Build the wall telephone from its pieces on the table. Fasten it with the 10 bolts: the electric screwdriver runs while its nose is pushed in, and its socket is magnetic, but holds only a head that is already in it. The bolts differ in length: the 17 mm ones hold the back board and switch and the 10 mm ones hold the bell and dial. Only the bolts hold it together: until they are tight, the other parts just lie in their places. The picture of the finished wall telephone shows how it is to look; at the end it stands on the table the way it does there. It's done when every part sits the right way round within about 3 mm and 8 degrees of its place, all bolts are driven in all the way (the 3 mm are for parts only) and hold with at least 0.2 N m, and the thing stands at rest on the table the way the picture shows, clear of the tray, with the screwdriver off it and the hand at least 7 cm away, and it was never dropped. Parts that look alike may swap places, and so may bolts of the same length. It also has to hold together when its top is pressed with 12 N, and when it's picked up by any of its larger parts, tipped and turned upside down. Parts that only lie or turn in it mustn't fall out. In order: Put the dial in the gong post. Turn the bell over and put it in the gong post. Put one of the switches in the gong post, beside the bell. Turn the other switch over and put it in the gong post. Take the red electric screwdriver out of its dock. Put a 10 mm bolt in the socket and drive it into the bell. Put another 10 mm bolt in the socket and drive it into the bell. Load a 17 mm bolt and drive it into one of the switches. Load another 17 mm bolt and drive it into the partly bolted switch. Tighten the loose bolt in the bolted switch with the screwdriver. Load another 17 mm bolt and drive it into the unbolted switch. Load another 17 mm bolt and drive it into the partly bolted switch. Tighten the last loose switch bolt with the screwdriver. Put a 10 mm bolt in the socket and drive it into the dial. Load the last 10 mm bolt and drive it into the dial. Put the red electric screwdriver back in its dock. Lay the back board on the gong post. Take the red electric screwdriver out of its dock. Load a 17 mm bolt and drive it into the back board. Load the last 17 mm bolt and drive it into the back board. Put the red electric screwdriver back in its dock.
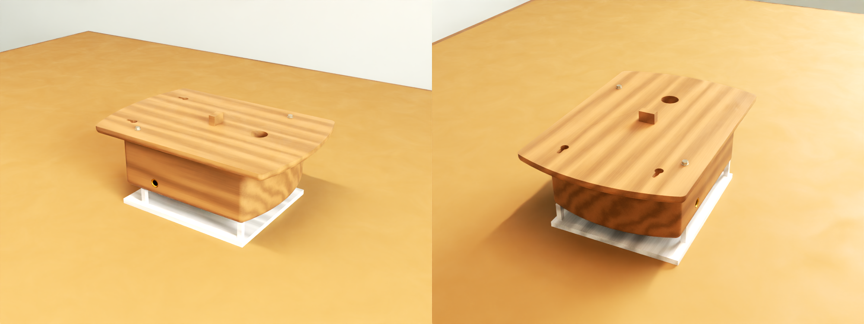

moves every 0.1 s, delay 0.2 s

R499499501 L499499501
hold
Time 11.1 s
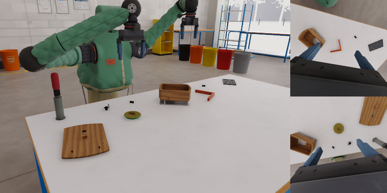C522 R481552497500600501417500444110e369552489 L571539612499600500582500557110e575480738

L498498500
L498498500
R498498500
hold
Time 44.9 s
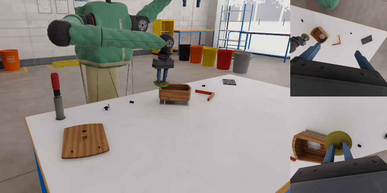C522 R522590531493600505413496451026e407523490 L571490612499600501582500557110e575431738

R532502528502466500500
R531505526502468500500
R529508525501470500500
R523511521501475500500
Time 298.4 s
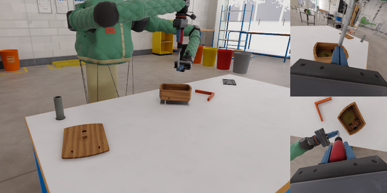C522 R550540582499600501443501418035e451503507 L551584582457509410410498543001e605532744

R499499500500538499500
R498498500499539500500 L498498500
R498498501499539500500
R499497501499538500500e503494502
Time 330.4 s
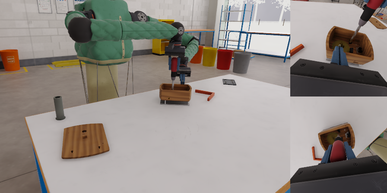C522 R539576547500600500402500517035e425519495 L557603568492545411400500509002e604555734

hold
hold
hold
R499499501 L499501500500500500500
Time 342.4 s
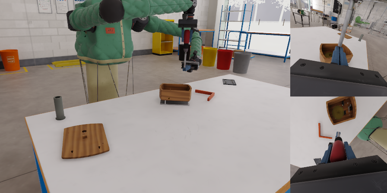C522 R561540582501600501401501517035e457498511 L561584580449507414414500551001e604537745

hold
hold
hold
hold
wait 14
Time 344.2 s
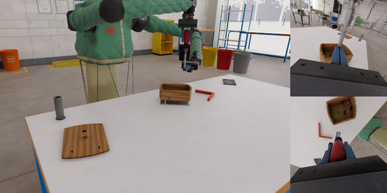C522 R561540582501600501401501516035e457498511 L561584580449507414414500551001e604537745

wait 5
L499499501500500499515
L499499501500500499514
L499499501500500500500
L498498500
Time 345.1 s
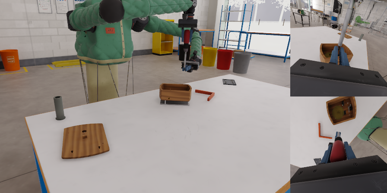C522 R561540582501600500401500517035e457498511 L561584580450508414414501551016e604537745

L498498500
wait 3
L499499501
R499498501 L501500504
R499497501 L505502508501499500495
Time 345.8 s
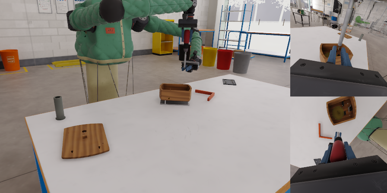C522 R561540582500600500401500516035e457498511 L561584580449508414414500551015e604537745

R498495499 L514505514503495500500
R496492497 L523508521506491499500
R491493491 L532510525510487498500
R486497482 L539511527514483498500
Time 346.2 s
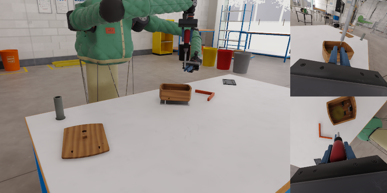C522 R561539581500600500401500516035e457497511 L566586585454511412411499546010e603534749

R480504472 L543512527516480498500
R476510466501500500500 L544511526515480498500
R480511471 L535509522512484498500
R485509478 L525507518510488498500
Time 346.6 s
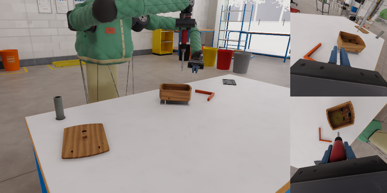C522 R554540572501600500401501516035e449498506 L584591596478531407402494521010e599519759

R488507483 L520506516508491499500
R487506483 L518506516507491499500
R483509478 L523507521510488499500
R477514468 L534509528514485499500e498479501
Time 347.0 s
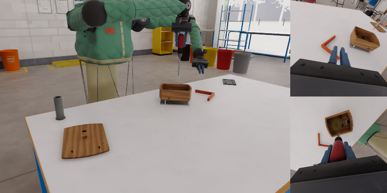C522 R548545562501600501401500516035e439502501 L597595604495544410400493503010e597511764

R476518466 L540512532516483499500
R479520471 L542512533517482500500e500479496
R486523481e487515496 L542512534517482501500
R491523489 L545512536519482503500
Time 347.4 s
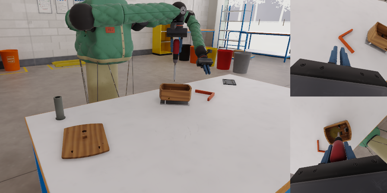C522 R540553549501600501401501516035e427506496 L613599615514561422402496479010e595501766

R495521494 L545509535518483503500
R496523497 L542510534517484504500
R496520498 L541510533516484506500e505514496
R496514498 L539509533515484507500
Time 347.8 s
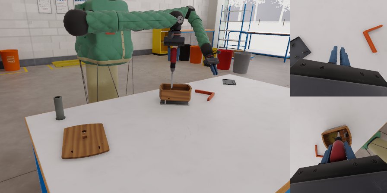C522 R537564544500600501401500516035e421512494 L633605630528580447411500454010e595492764

R497508499 L539509533515484508500
R498504500 L539509533515484510500
L540509533514484512500
L538508532512484513500
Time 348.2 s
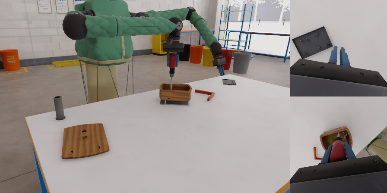C522 R536571543501600501401500516035e420516493 L651610645527593473425503434010e596494763

L535509530511485513500
L531511527509486513500
L523513520506489510500
L514514513504493506500
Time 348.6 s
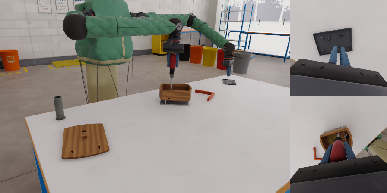C522 R536571543500600501401500516035e420516493 L667615659511599494442502419010e598508761

L507512507502496503500
L502508503
L500503501
L499500501
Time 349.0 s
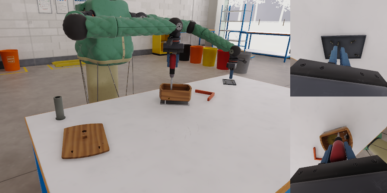C522 R536571543500600501401500516035e420516493 L674621664501600500450500413010e599522759

hold
hold
hold
hold
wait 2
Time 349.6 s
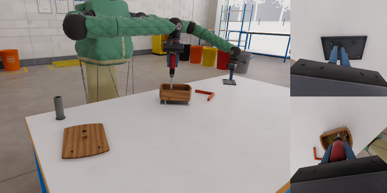C522 R536571543500600501401500516035e420516493 L674622664502600500450501413010e599524759

hold
hold
hold
hold
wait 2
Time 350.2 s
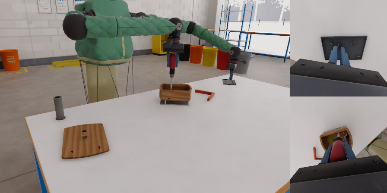C522 R536571543500600501401500516035e420516493 L674622664502600500450501413010e599524759

hold
hold
hold
hold
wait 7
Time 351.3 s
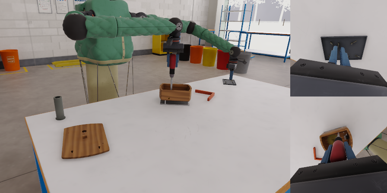C522 R536571543500600501401500516035e420516493 L674622664502600500450501413010e599524759

hold
hold
hold
hold
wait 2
